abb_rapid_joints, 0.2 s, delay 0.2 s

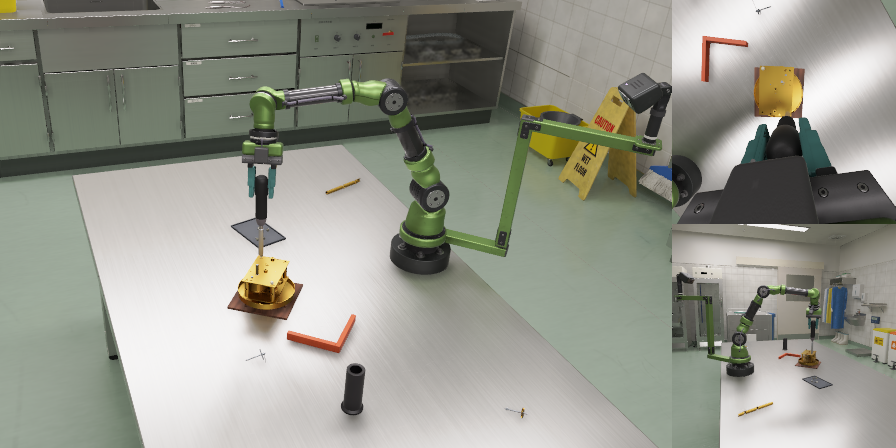R joints 51 23 -4 74 -11 96 -107, 324 -346 275, 27 11 -96, 35 -94 -1, 36. Camera 1715 333 1079, -82 -28 -50, -36 93 7
MoveAbsJ [51.4,22.6,-4.0,74.0,-10.9,96.1,-107.4], vmax, fine, tool0;
g_MoveTo 36.5;

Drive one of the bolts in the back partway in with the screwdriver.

MoveAbsJ [50.0,21.0,-5.5,76.7,-8.9,91.6,-98.6], vmax, fine, tool0;
g_MoveTo 0.1;
